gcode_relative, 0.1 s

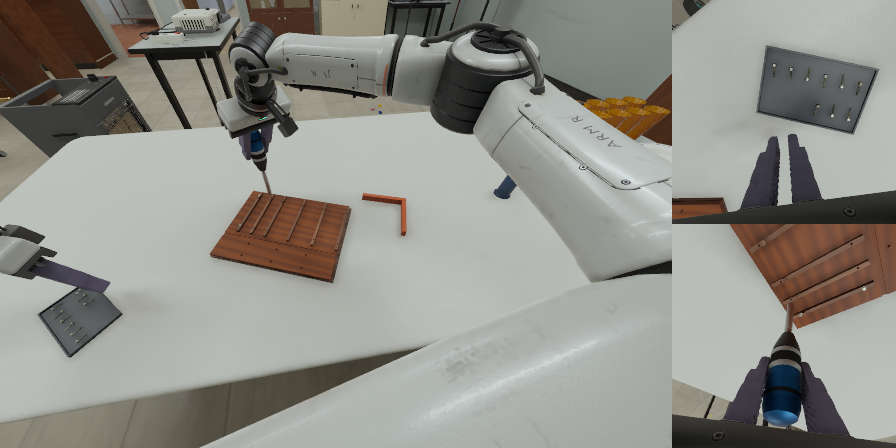R 687 -8 178, 49 18 -85, -34 94 0, 37. L 497 368 60, 4 -18 -98, 53 84 -13, 12. Base. Head -20 50. Camera 143 -26 492, 60 -22 -77, -34 -94 0

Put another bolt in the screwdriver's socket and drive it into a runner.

T1 G91 G1 X0.0 Y0.0 Z0.0 A0.0 B0.0 C0.0 S27.4
T2 G91 G1 X1.1 Y7.5 Z-0.8 A2.1 B0.0 C-3.6 S12.0
